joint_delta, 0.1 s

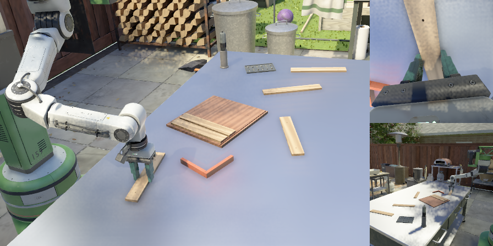R joints 73 71 -102 85 -109 77 96, 765 -206 782, 0 0 -100, -99 -17 0, 41. Torso joints 419. Base. Camera 1424 -1019 1559, -44 75 -50, 89 45 -10

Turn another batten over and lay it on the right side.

R492519511529514519508494 B500500500
